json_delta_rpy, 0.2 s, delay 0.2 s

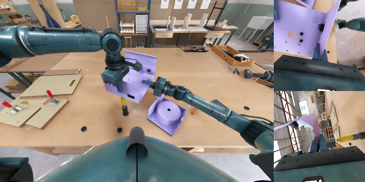R 532 -42 298, 43 90 0, 0 0 -100, 5. L 415 78 356, 0 0 -100, -90 44 0, 1. Base. Head 0 46. Camera 111 0 660, 69 0 -72, 0 -100 0

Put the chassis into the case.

{"right": {"grip": 0.00}, "left": {"position": {"x": 0.1, "y": -0.5, "z": -1.4}, "grip": 0.00}}
